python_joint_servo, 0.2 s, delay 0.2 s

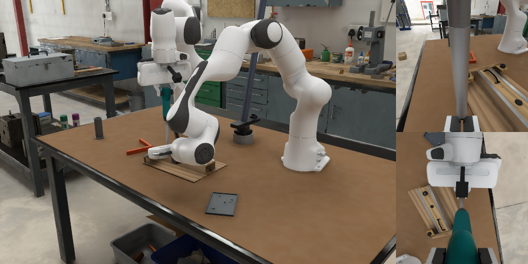R joints 44 20 -3 87 1 73 -34, 559 79 366, 0 0 -100, 97 -26 0, 34. L joints 30 35 -23 115 84 91 30, 562 87 151, -28 -93 -26, -96 29 -1, 3. Camera 1456 1135 686, -67 -67 -33, -70 71 -1
right.servo_j([0.761, 0.348, -0.049, 1.513, 0.021, 1.280, -0.599])
right.gripper.move(0.034)
left.servo_j([0.522, 0.611, -0.395, 2.001, 1.472, 1.588, 0.531])
left.gripper.move(0.003)

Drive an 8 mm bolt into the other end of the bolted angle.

right.servo_j([0.761, 0.348, -0.050, 1.515, 0.020, 1.278, -0.599])
right.gripper.move(0.000)
left.servo_j([0.441, 0.680, -0.338, 1.974, 1.547, 1.726, 0.492])
left.gripper.move(0.005)
